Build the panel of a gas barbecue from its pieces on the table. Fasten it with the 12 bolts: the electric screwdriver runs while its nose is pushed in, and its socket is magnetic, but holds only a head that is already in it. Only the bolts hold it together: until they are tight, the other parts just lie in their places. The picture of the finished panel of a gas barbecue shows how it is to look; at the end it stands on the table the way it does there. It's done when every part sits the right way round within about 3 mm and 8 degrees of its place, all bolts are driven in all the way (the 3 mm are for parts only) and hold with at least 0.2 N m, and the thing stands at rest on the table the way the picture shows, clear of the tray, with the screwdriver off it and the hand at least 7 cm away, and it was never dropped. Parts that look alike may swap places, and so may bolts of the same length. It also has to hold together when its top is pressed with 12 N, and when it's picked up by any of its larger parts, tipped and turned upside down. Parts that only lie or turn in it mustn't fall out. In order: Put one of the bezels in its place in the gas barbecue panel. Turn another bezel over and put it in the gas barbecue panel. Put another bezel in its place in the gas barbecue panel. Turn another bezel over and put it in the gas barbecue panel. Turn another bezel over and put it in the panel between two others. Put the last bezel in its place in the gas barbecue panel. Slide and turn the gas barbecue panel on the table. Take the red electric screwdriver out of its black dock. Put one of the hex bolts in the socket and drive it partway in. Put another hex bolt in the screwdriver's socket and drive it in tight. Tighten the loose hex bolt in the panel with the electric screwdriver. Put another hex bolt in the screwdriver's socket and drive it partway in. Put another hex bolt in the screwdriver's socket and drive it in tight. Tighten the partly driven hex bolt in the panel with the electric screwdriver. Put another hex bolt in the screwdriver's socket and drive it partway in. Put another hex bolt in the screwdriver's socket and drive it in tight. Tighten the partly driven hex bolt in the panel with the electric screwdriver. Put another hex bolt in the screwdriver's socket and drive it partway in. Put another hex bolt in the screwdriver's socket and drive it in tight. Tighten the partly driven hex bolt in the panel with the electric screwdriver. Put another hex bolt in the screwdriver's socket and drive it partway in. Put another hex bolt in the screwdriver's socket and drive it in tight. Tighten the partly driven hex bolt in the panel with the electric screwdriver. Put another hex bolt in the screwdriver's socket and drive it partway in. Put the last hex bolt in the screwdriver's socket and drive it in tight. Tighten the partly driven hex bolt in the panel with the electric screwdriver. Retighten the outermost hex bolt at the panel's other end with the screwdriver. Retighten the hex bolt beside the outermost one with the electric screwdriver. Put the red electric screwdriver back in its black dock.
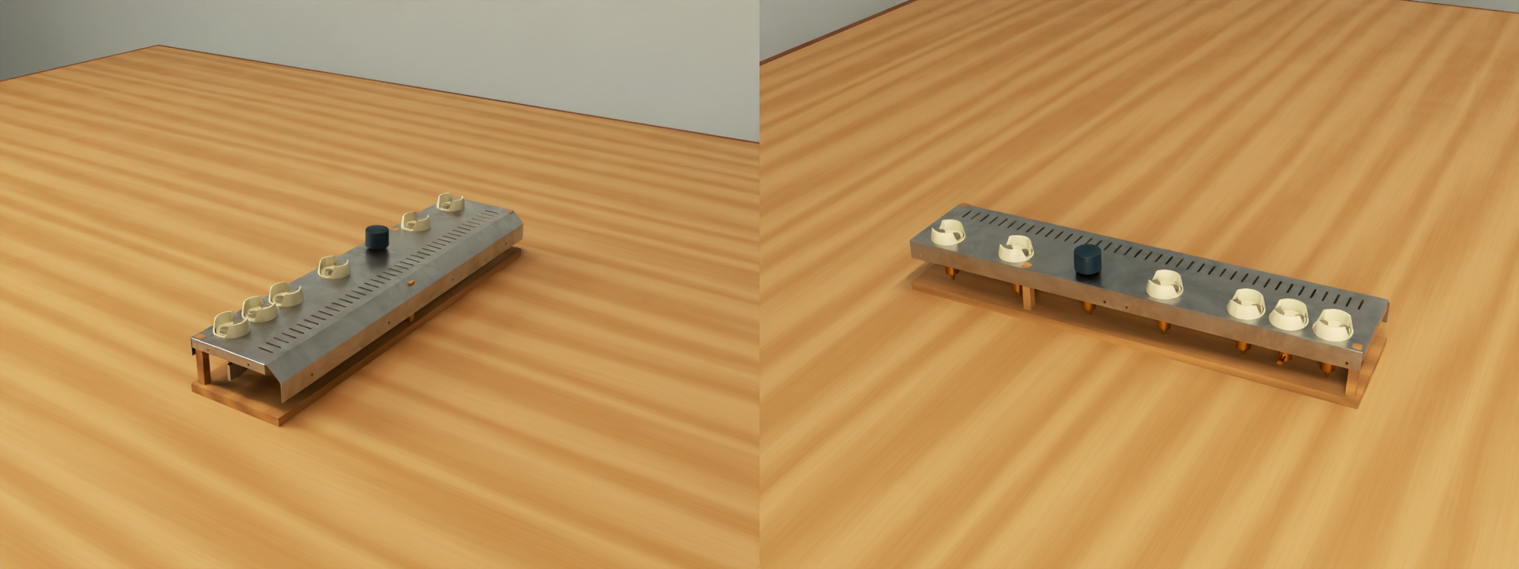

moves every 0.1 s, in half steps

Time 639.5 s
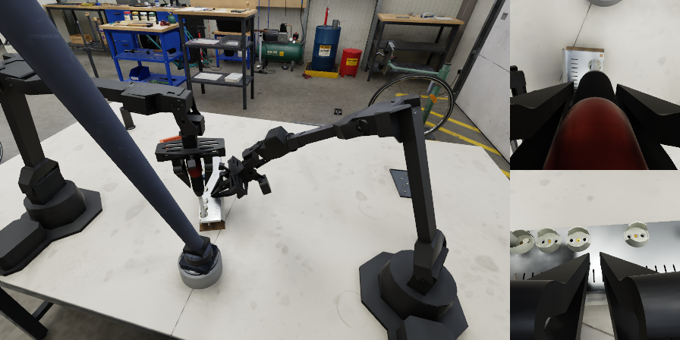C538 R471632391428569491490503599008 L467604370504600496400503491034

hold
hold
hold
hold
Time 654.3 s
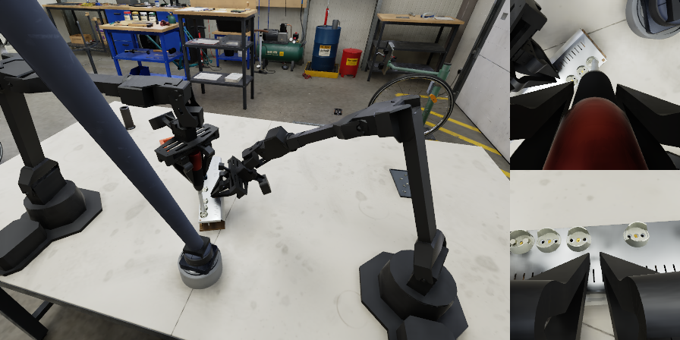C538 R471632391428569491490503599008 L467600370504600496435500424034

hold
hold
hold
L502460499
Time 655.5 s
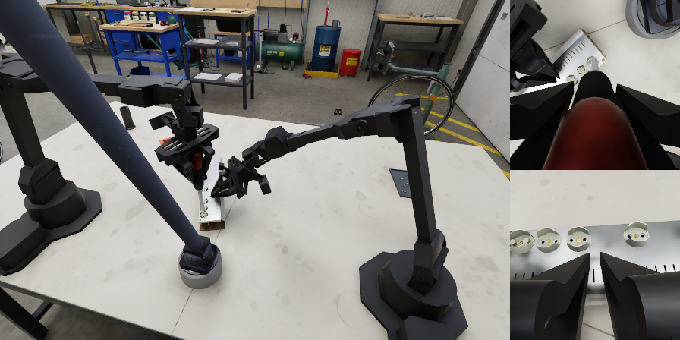C538 R471632391428569491490503599008 L467600370504600496435500424034

hold
hold
hold
hold
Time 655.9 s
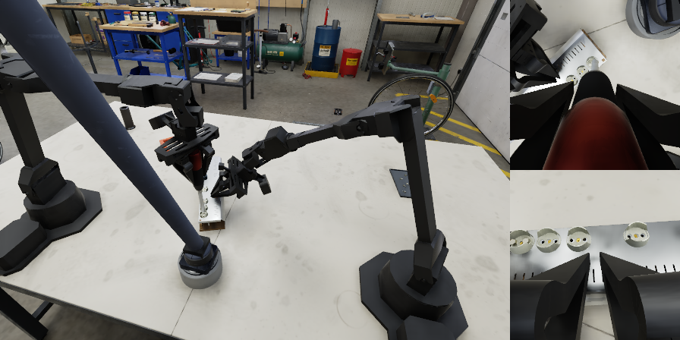C538 R471632391428569491490503599008 L467600370505600496435500424034

hold
hold
hold
hold
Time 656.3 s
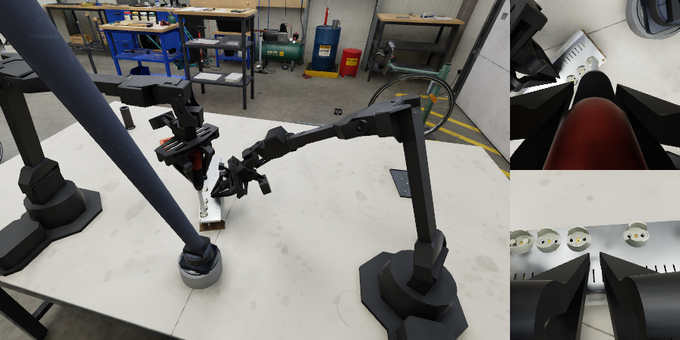C538 R471632391428569491490503599008 L467600370505600496435500424034

hold
hold
hold
hold
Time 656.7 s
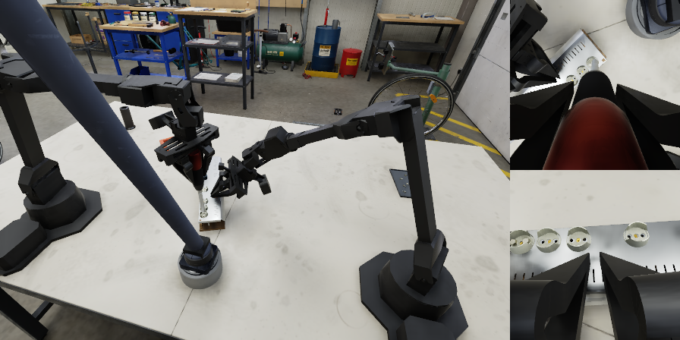C538 R471632391428569491490503599008 L467600370505600496435500424034

hold
hold
hold
hold
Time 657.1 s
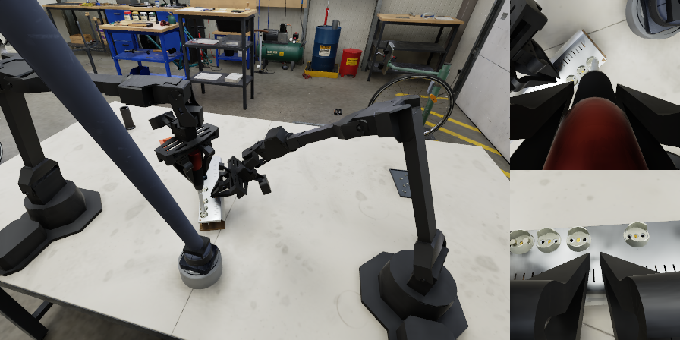C538 R471632391428569491490503599008 L467599370505600496435500424034

hold
hold
hold
hold
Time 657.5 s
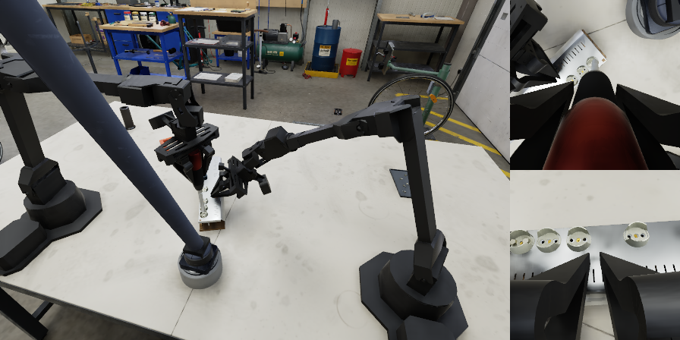C538 R471632391428569491490503599008 L467599370505600496435500424034

hold
hold
hold
hold
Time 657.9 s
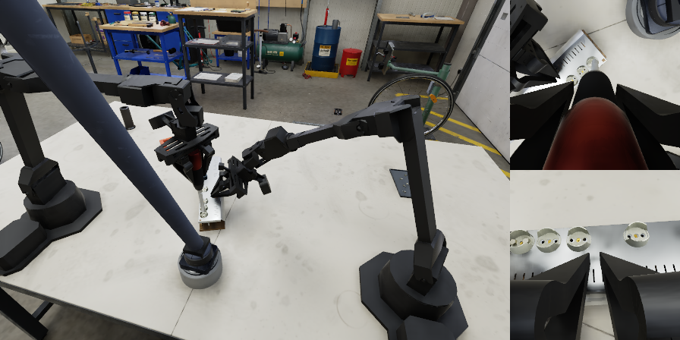C538 R471632391428569491490503599008 L467599370505600496435500424034

hold
hold
hold
hold
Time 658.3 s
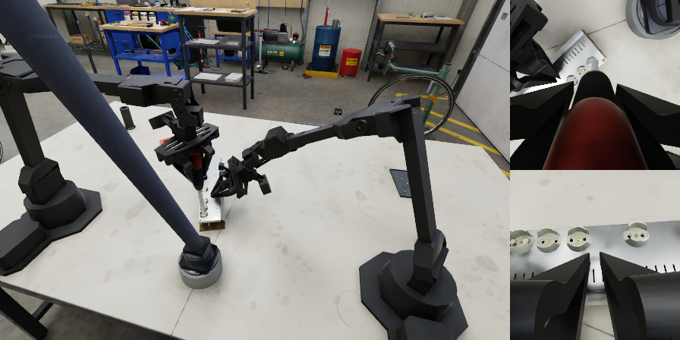C538 R471632391428569491490503599008 L467599370505600496435500424034

hold
hold
hold
hold
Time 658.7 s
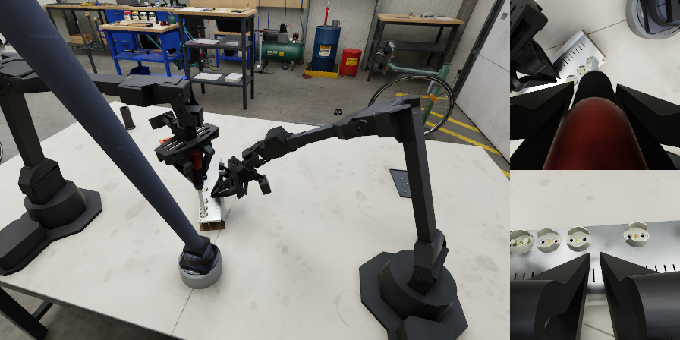C538 R471632391428569491490503599008 L467599370505600496435500424034

hold
hold
hold
hold
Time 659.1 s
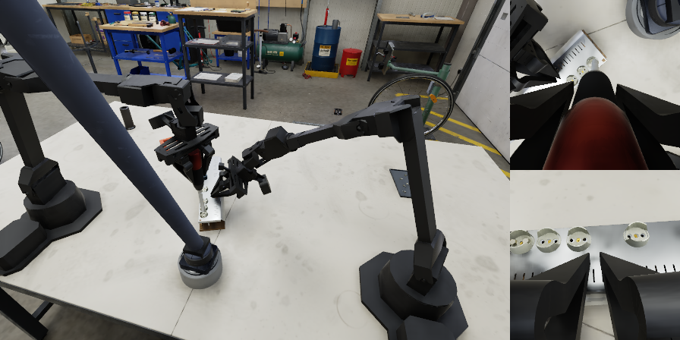C538 R471632391428569491490503599008 L467599370505600496435500424034

hold
hold
hold
hold
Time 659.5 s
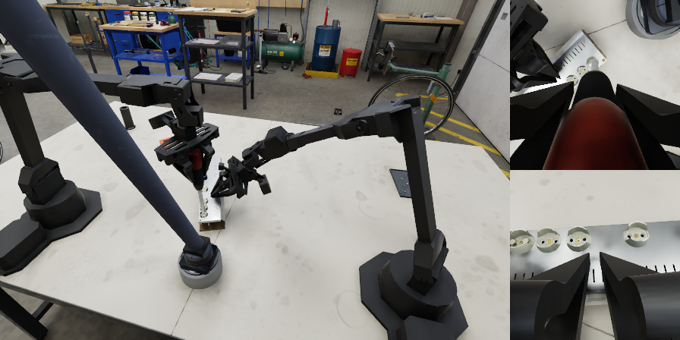C538 R471632391428569491490503599008 L467599370505600496435500424034

hold
hold
hold
hold
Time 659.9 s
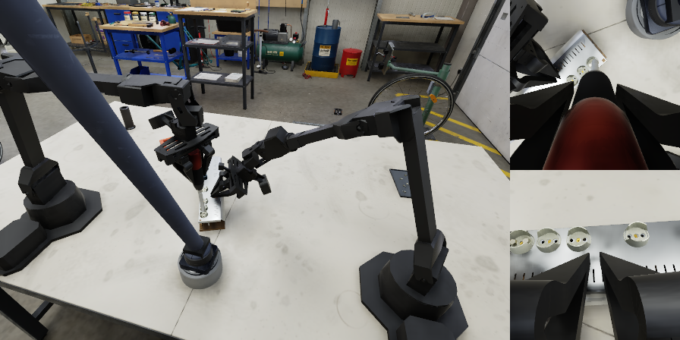C538 R471632391428569491490503599008 L467599370505600496435500424034

hold
hold
hold
hold
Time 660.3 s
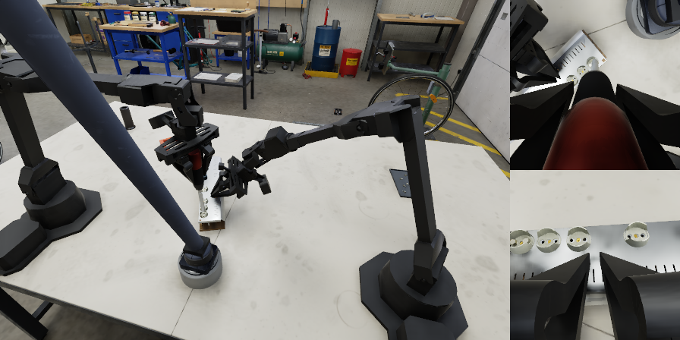C538 R471632391428569491490503599008 L467599370505600496435500424034

hold
hold
hold
hold
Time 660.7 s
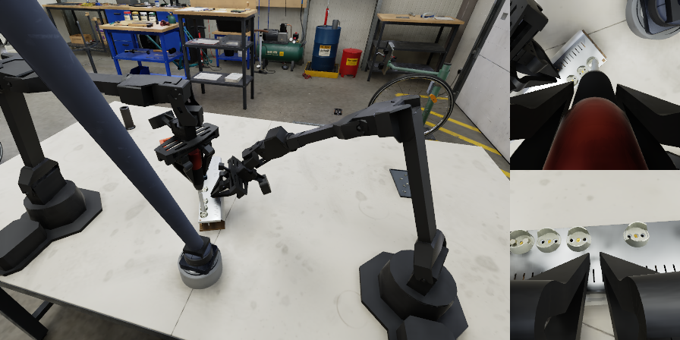C538 R471632391428569491490503599008 L467599370505600496435500424034

hold
hold
hold
hold
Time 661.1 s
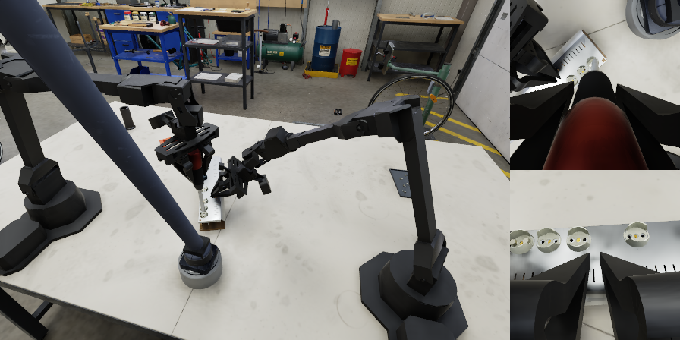C538 R471632391428569491490503599008 L467599370505600496435500424034

hold
hold
hold
hold
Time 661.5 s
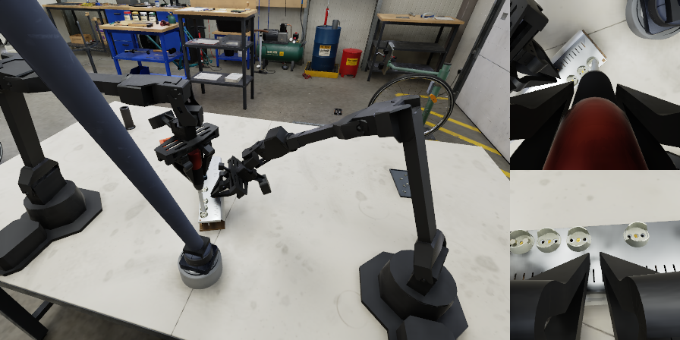C538 R471632391428569491490503599008 L467599370505600496435500424034

hold
hold
hold
hold
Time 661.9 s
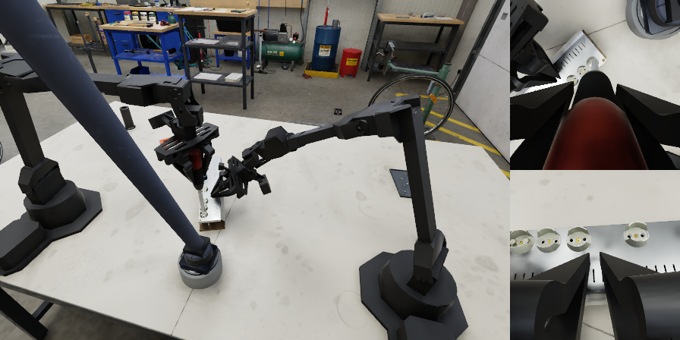C538 R471632391428569491490503599008 L467599370505600496435500424034

hold
hold
hold
hold
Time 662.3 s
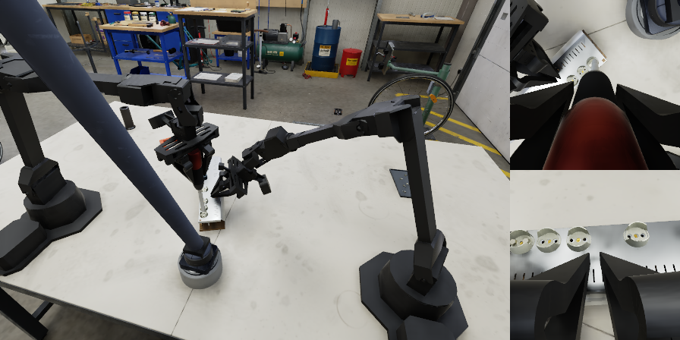C538 R471632391428569491490503599008 L467599370505600496435500424034

hold
hold
hold
hold
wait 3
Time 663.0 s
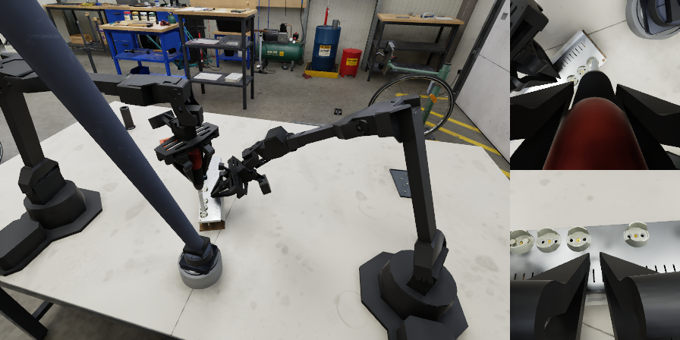C538 R471632391428569491490503599008 L467599370505600496435500424034

hold
hold
hold
hold
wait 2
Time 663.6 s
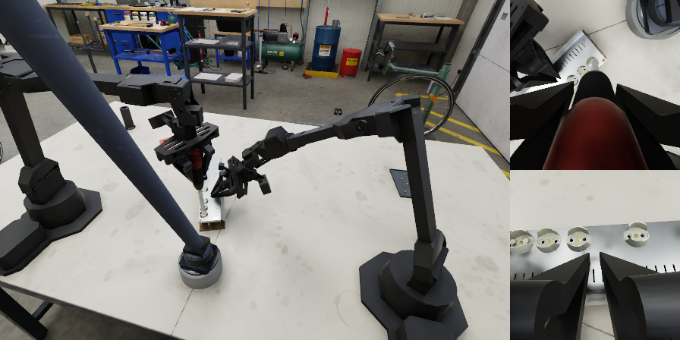C538 R471632391428569491490503599008 L467599370505600496435500424034

hold
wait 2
R513536493
R503498500502498499500
R492460506505500506500
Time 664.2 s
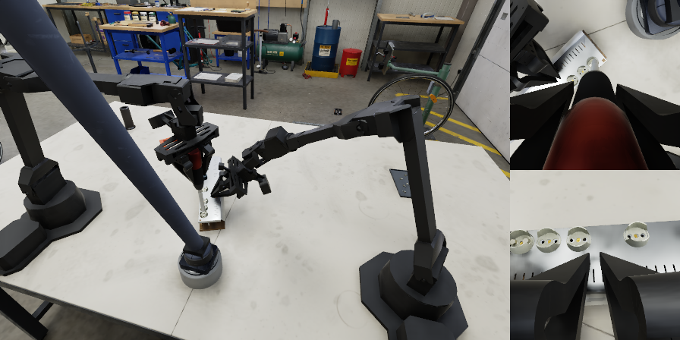C538 R471632391428569491490503599008 L467599370505600496435500424034

R490446507
R493438507
R503432508507500507500
R519430509509500506500
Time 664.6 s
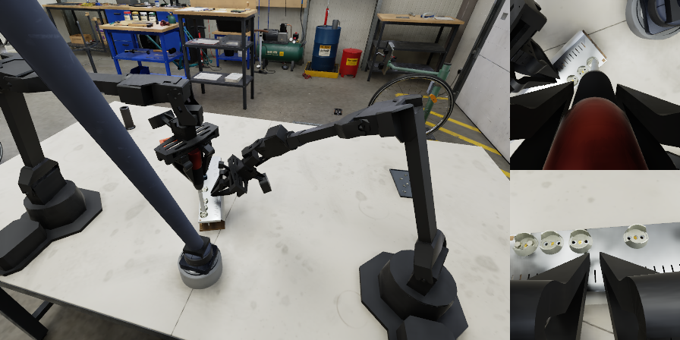C538 R471630391429569491490504599008 L467599370505600496435500424034

R542430514511500502500
R564434518513502498500
R586434524516502496500
R603434527518500494500
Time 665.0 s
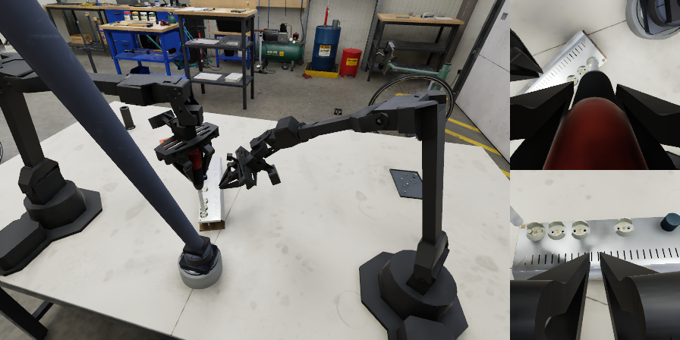C538 R478624392430571493490500600008 L467599370505600496435500424034

R619436528519500492500
R627442529522498489500
R630448530521500488500
R630456530519498486500
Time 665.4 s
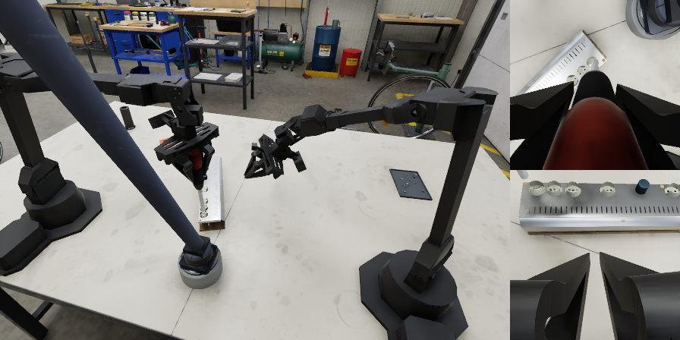C538 R499618397436576500490491599008 L467599370505600496435500424034

R630466530518500484500
R630474530518500484500
R631482529517500483500
R631486529517500483500
